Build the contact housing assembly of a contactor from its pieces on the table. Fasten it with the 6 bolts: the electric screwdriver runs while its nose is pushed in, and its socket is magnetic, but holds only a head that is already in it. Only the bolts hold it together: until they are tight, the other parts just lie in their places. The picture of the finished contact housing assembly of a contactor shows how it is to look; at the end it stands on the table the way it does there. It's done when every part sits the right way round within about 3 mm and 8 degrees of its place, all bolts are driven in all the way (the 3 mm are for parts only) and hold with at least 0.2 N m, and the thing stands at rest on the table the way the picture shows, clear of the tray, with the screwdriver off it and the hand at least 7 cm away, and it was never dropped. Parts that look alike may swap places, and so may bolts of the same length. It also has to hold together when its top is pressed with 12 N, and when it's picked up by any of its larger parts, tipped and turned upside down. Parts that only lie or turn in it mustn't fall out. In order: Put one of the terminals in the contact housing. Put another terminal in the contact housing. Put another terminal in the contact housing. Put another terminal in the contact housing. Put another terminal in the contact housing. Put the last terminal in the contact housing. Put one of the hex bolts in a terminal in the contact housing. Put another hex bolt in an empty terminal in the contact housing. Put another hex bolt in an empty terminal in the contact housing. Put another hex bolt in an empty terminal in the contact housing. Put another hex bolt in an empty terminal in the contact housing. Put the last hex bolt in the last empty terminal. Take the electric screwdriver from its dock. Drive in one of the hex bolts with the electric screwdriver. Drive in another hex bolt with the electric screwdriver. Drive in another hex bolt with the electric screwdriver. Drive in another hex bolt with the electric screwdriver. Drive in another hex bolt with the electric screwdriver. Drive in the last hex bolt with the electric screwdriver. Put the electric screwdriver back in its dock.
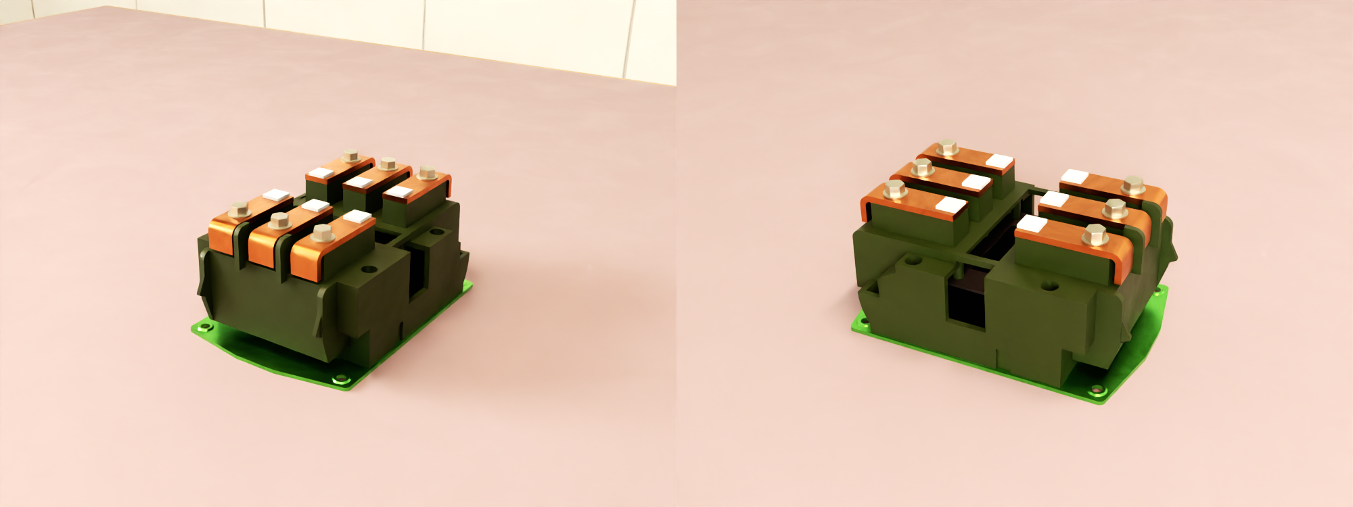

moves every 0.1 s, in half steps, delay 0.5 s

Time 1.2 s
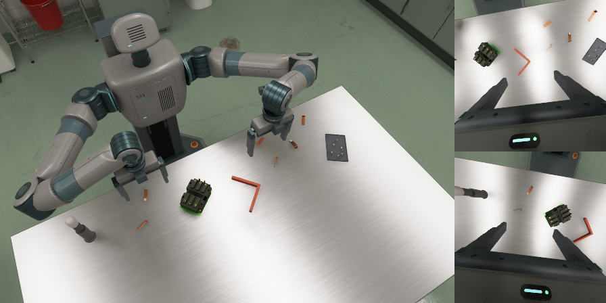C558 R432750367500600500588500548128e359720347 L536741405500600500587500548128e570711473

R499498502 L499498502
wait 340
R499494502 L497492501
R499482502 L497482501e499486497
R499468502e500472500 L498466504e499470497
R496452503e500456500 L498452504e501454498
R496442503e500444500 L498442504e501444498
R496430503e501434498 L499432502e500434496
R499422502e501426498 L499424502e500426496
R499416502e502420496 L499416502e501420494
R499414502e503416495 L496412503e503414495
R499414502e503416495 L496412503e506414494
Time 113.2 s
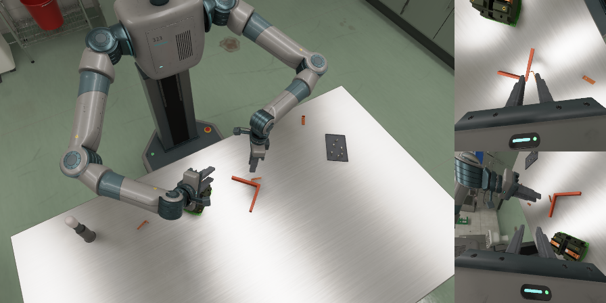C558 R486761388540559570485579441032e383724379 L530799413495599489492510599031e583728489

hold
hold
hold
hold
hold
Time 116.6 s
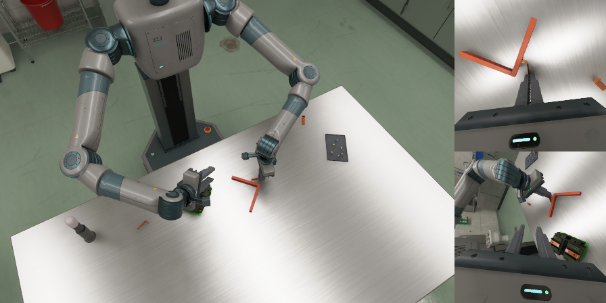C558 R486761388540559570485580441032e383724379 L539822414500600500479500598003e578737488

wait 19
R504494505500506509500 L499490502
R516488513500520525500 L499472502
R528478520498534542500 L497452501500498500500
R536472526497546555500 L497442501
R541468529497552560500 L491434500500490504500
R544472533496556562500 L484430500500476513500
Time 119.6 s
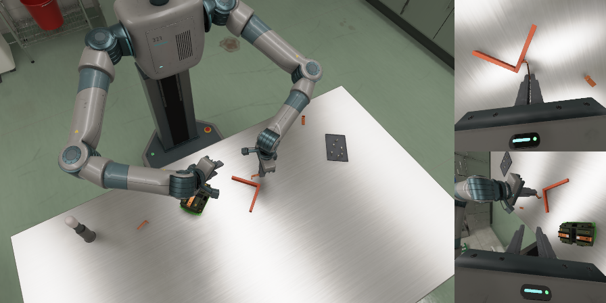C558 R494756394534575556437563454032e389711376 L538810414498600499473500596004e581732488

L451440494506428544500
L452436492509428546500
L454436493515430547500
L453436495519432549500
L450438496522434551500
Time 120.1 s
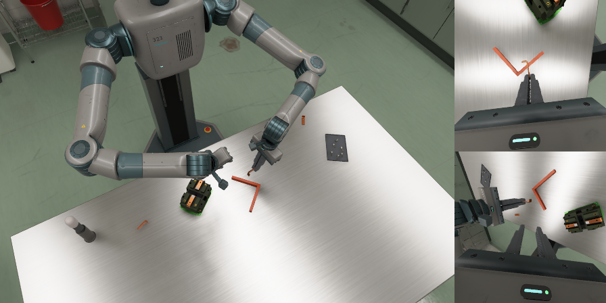C558 R499758398529582550420550465032e395706376 L528796413474596491430488571004e584733495

L450438496524436552500
L451438498529440552500
L451436498532444554500
L451438498534446555500
L450438496537448557500
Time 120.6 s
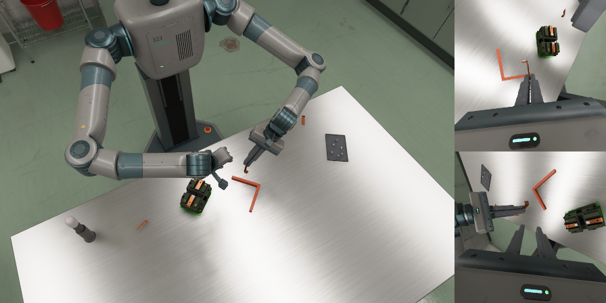C558 R499758398529582550421550465032e395706376 L518782411449584480415454523004e586737502

L446438495539450558500
L444448490533458552500
L443476487523472538500
L452496488514486521500
L470504493
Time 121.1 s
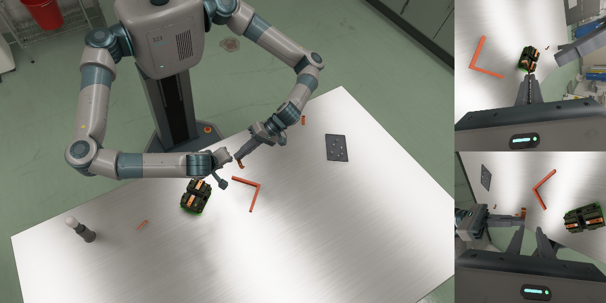C558 R499758398529582550421550465032e395706376 L507769410429565471441424474004e586741507

L489500496501498503500
L497498501
hold
hold
hold
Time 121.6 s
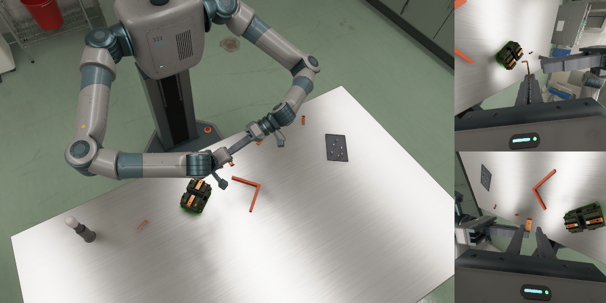C558 R499758398529582550421550465032e395706376 L497763408421550466470418451004e583746507

hold
hold
hold
hold
hold
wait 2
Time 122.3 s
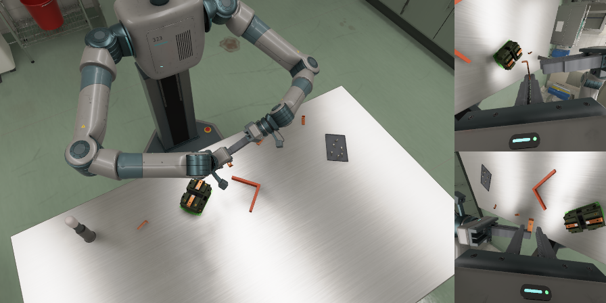C558 R499758398529582550421550465032e395706376 L497763408421550465470418451004e583747508

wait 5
R499500502500500500503
R499506506
R501512510500500500495
R504516514
R505516512498500499494
R505516512
R503514511500500500497
R503512511
R503512511
R503510511
R502510508
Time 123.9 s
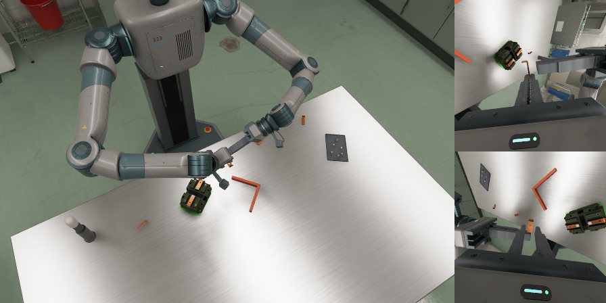C558 R500761400529582549421550465026e395708376 L497763408421550465470418451004e583747508

R501506507
R500504504498500499494
hold
R499500502500500500494
hold
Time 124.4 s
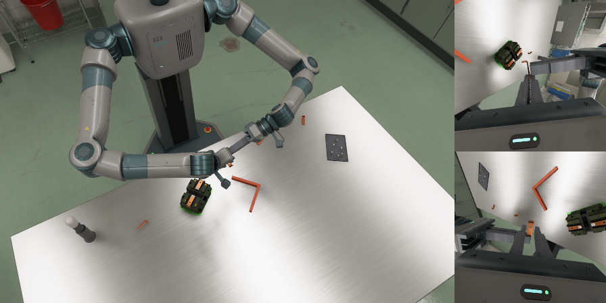C558 R501764402529582550420550465023e396710376 L497763408421550465470418451004e583747508

R499498502500500500495
hold
R499498502500500500495
hold
hold
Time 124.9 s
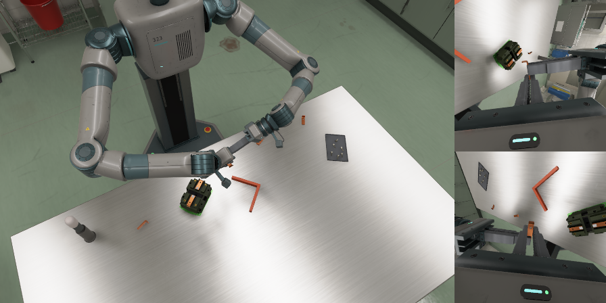C558 R502765403529582549421550465015e397710376 L496763408421550465470418451004e583747508

hold
Re505524503
hold
hold
hold
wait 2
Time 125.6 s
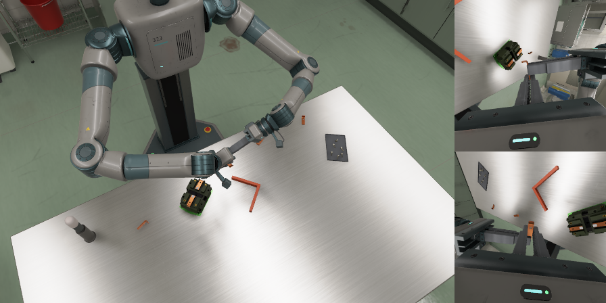C558 R502765403529582550421550465014e397711376 L497763408421550465470418451004e583747507

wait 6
L499498502500500500514
L499498502500500500509
hold
hold
hold
hold
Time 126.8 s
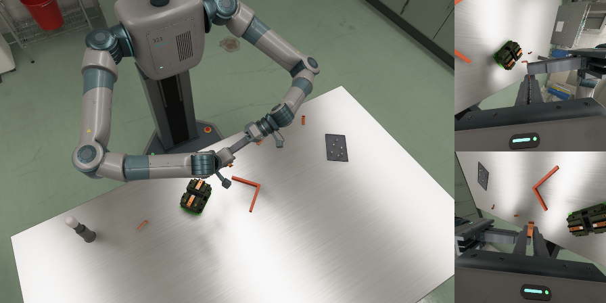C558 R502765403529582550421550465014e397713377 L497763408421550465470418451004e583747507

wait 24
L499496502
L510490508
L525480513501500498500
L540478522501500494500
L549486527506500485500
L554516530515500465500
L555548532526500444500
L556572531532500429500
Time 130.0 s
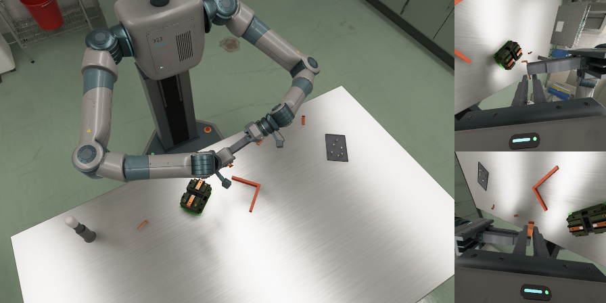C558 R502765403529582550421550465014e397713377 L498763408421550465470418451013e584746509

L556584526533500422500
L556586526534500421500
L554582527534500421500
L554574527532500424500
R496500503498496499500 L547562523528500431500
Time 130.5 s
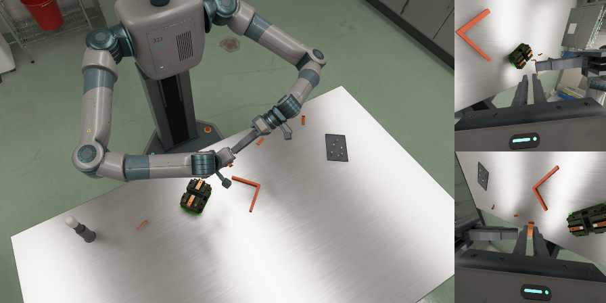C558 R502765403529582550420550465014e397713377 L509766414435570471453433443013e589734507

R488510500489478494500 L532538517519500453500
R479522500479456488500
R471532498470438484500 L504504505
R470538497466426484500 L501500503501500498500
R467542493466422484500
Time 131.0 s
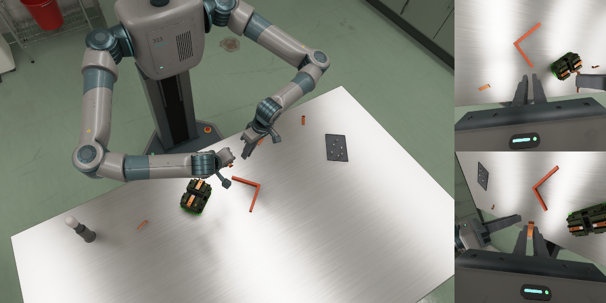C558 R502765403529582550421550465014e397713377 L521784420485599493428485432013e584725488

R465544492469418485500
R464544494471418486500
R466542495474416488500
R466542495475414491500
R465542492479414493500
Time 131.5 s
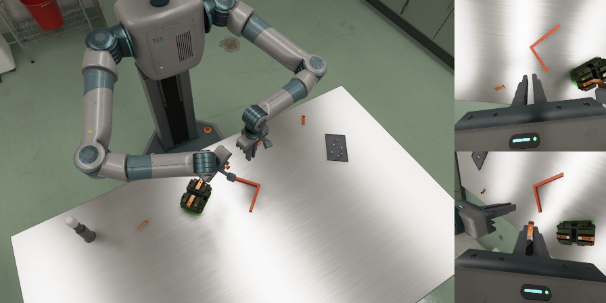C558 R497772402519588544447547429014e399714377 L525788421501600500427500432013e581725484

R464542494482412495500
R464540494486412497500e523500504
R463540496488412500500
R464540494492412502500
R467540493495412504500
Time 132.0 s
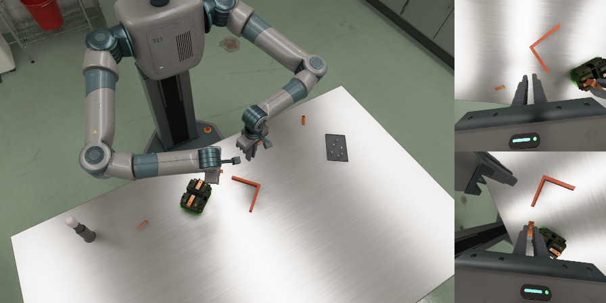C558 R489782400503595532506532405014e402716378 L525788421501600500427500432013e581725484

R468542492496414507500
R474546493497430505500
R481550497498450504500
R487538500499472502500
hold
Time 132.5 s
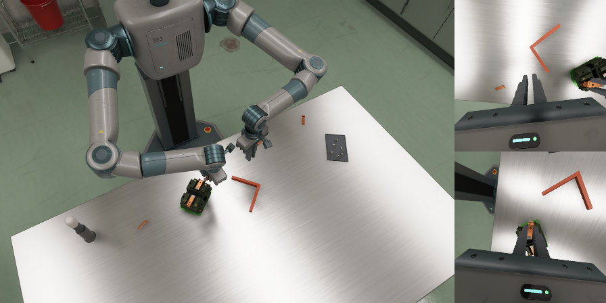C558 R482791399487597520566523428014e406716378 L525788421501600500427500432013e581724484

R497504501
hold
hold
hold
hold
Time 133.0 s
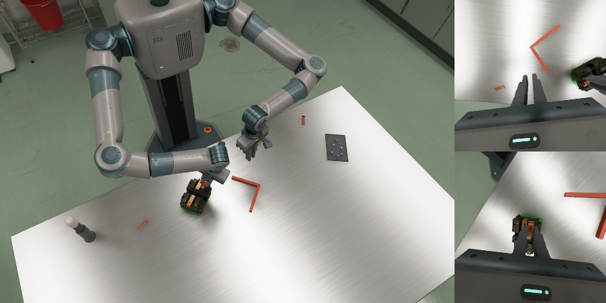C558 R477801397477597511589525461014e409719379 L525788421501600500427500432013e581724484

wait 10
R499504502499500502500
R500508500497500501500
R500512500
R500512500497500501500
R499512502
R499510502
R499508502
